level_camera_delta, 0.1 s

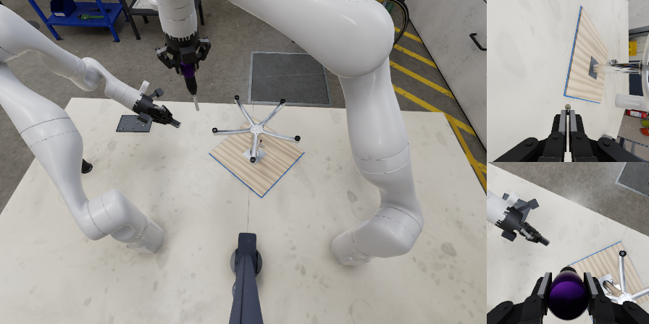R -156 405 547, -13 94 31, 92 0 38, 37. L -271 689 586, 79 59 -17, 54 -80 -26, 2. Camera 1570, 0 86 51, 100 0 0

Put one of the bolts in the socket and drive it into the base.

R500499500500500500490 L516486496522516485498
